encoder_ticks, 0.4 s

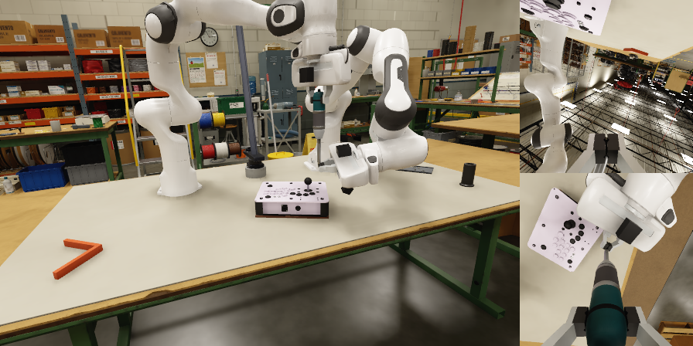R joints 3 16 39 96 -11 72 -56, 559 23 1131, 1 0 -100, 98 17 1, 34. L joints -17 42 35 110 62 73 55, 562 36 938, -38 -91 -15, 91 -34 -25, 2. Camera 1278 -384 1172, -91 29 -29, 32 95 -5
2084,2231,2491,3138,1926,2864,1416,34,1853,2524,2447,3294,2751,2873,2673,2

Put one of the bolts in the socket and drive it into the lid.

2084,2231,2491,3137,1927,2865,1415,0,1848,2520,2451,3302,2756,2873,2655,0
